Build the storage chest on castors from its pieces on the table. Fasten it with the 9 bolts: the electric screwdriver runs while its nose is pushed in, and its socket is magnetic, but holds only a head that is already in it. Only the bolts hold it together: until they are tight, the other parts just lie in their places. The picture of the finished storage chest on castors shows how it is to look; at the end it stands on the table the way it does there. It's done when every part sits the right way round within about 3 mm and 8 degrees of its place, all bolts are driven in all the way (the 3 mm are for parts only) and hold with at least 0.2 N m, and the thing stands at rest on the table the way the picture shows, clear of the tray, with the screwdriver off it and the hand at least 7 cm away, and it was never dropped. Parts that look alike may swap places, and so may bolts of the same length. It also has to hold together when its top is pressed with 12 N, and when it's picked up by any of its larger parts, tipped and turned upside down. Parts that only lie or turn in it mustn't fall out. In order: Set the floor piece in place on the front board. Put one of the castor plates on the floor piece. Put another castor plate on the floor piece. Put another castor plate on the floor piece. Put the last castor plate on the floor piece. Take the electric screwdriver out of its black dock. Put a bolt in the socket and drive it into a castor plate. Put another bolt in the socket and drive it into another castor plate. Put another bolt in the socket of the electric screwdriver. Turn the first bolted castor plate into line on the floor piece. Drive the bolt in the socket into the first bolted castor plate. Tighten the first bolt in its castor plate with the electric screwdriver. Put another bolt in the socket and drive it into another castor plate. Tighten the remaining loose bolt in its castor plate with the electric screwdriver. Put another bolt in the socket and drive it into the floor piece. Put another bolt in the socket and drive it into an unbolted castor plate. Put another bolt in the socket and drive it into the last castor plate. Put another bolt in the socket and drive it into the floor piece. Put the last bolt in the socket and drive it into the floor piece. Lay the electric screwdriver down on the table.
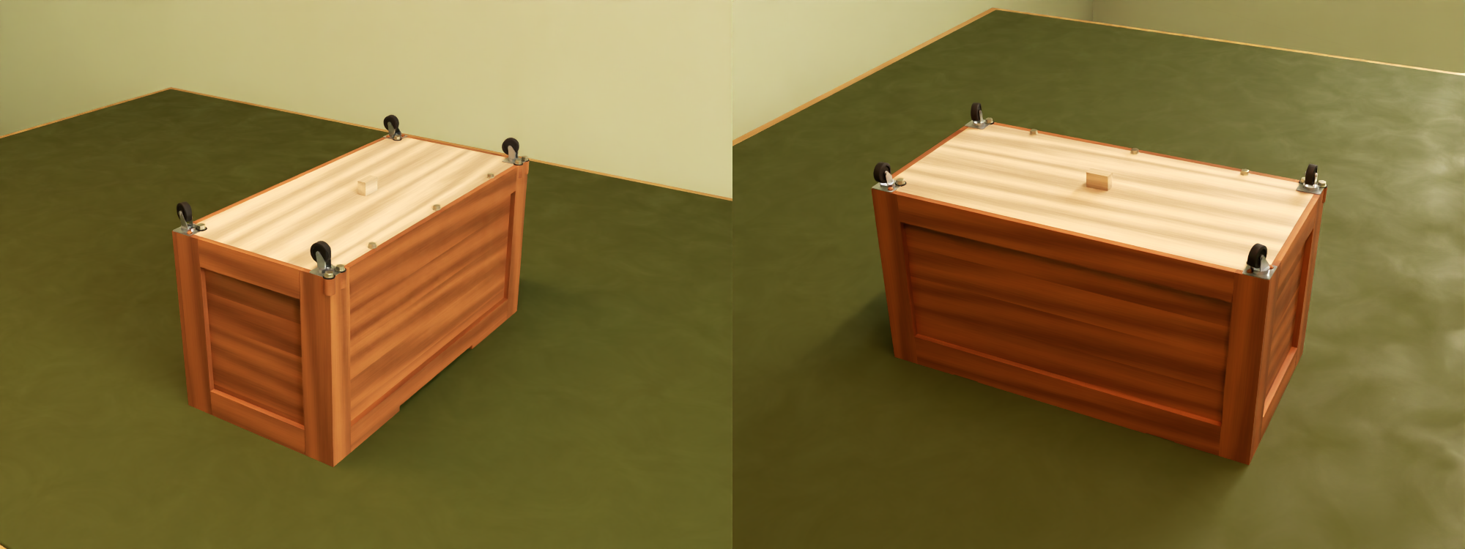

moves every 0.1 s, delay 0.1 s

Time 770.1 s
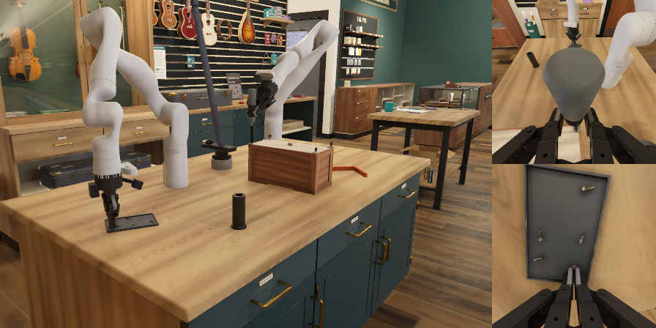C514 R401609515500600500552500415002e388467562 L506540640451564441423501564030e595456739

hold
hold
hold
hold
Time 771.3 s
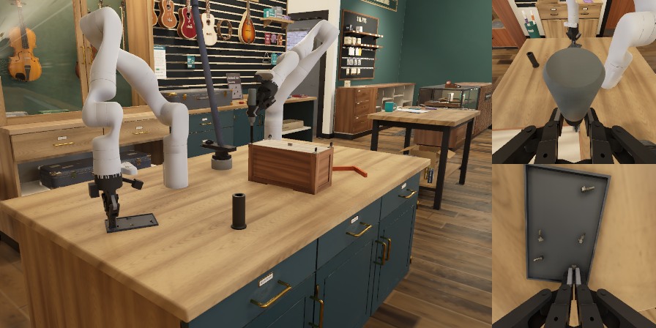C514 R401609515500600500552500415002e388467562 L506540640451564441423501564030e595456739

hold
hold
hold
hold
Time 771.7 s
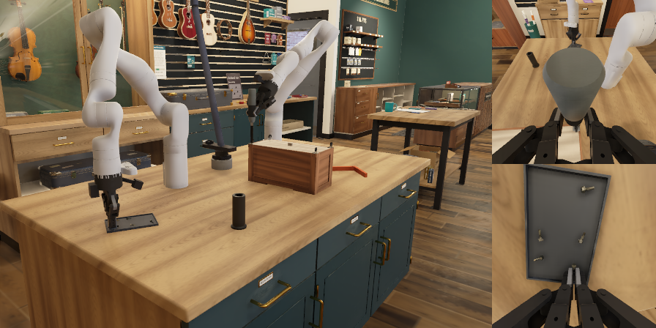C514 R401609515500600500552500415002e388467562 L506540640451564441423501564030e595456739

hold
hold
hold
hold
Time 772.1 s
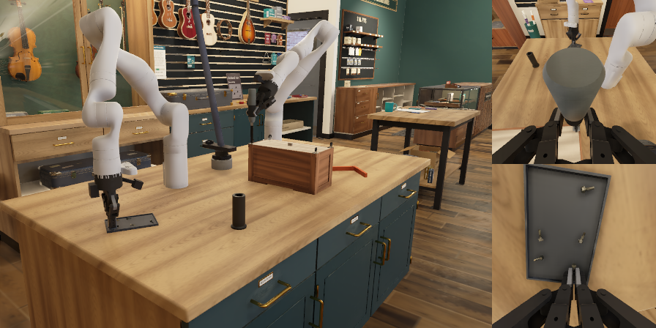C514 R401609515500600500552500415002e388467562 L506540640451564441423501564030e595456739

hold
hold
hold
hold
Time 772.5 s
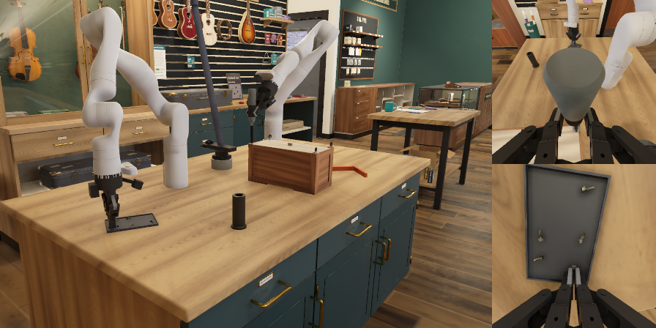C514 R401609515500600500552500415002e388467562 L506540640451564441423501564030e595456739

hold
hold
hold
hold
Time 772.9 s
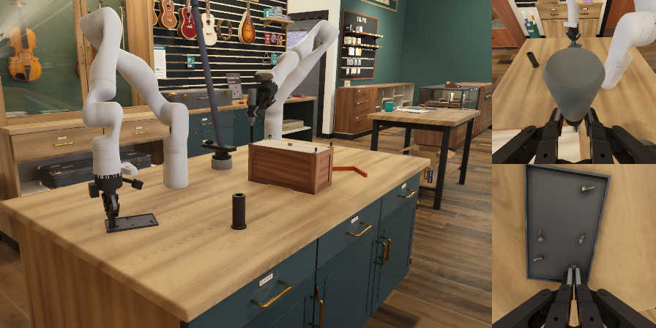C514 R401609515500600500552500415002e388467562 L506540640451564441423501564030e595456739

hold
hold
hold
hold
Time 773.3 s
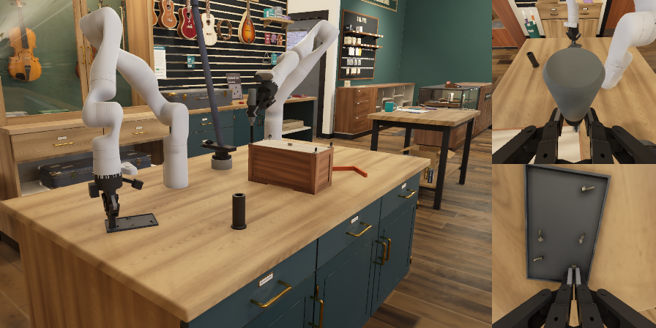C514 R401609515500600500552500415002e388467562 L506540640451564441423501564030e595456739

hold
hold
hold
hold
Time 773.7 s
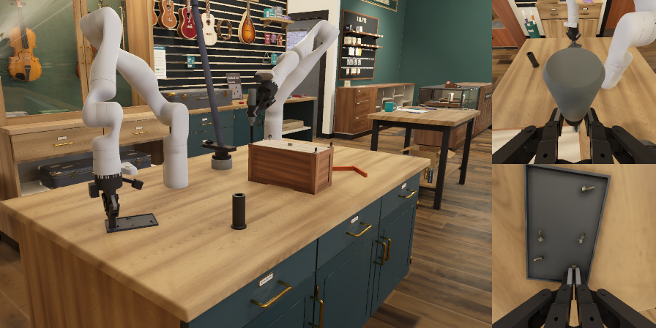C514 R401609515500600500552500415002e388467562 L506540640451564441423501564030e595456739

hold
hold
hold
hold
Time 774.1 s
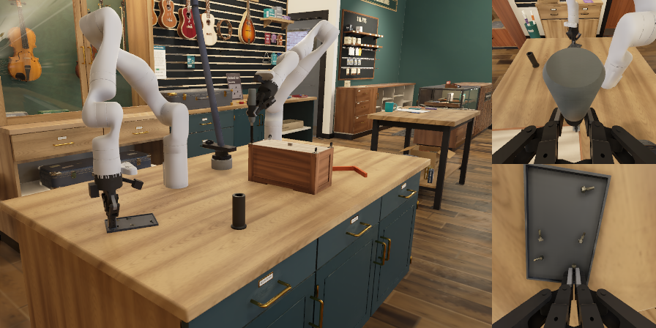C514 R401609515500600500552500415002e388467562 L506540640451564441423501564030e595456739

hold
hold
hold
hold
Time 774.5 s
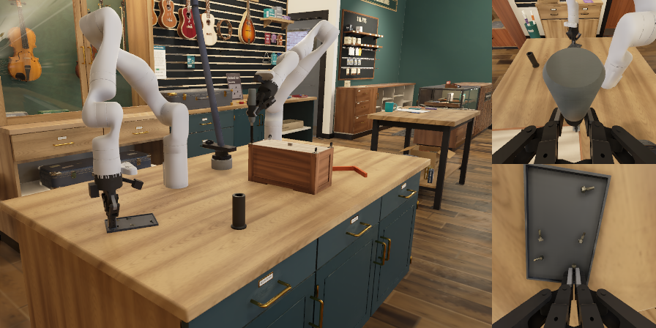C514 R401609515500600500552500415002e388467562 L506540640451564441423501564030e595456739

hold
hold
hold
hold
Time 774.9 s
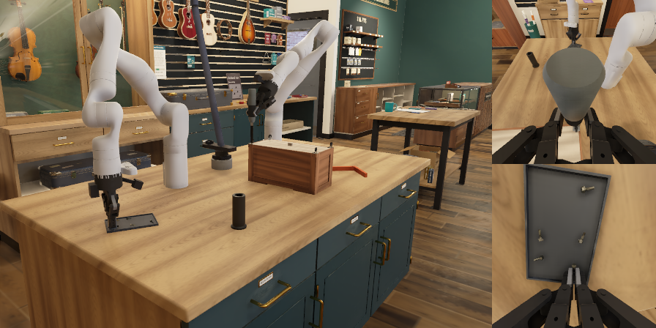C514 R401609515500600500552500415002e388467562 L506540641451564441423501564030e595456739

hold
hold
hold
hold
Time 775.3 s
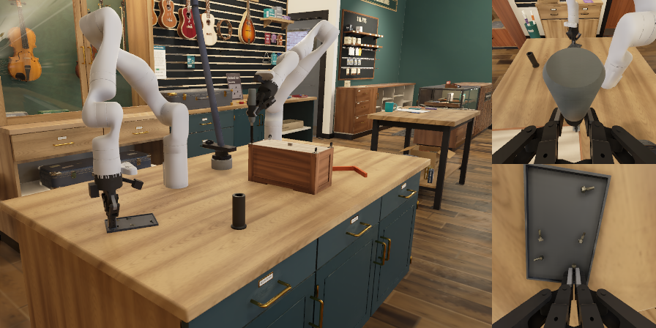C514 R401609515500600500552500415002e388467562 L506540641451564441423501564030e595456739

hold
hold
hold
hold
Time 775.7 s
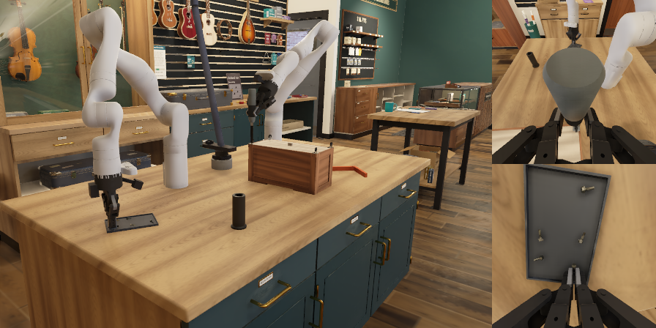C514 R401609515500600500552500415002e388467562 L506540641451564441423501564030e595456739

hold
hold
hold
hold
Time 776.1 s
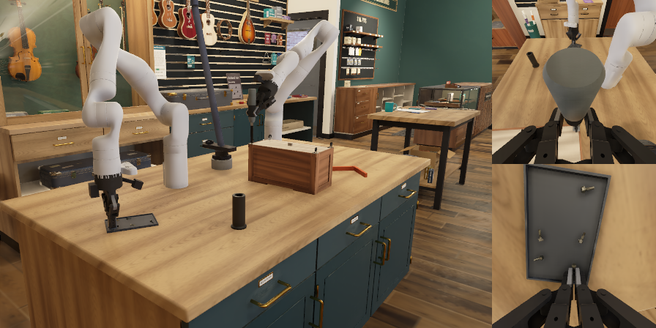C514 R401609515500600500552500415002e388467562 L506540641451564441423501564030e595456739

hold
hold
hold
hold
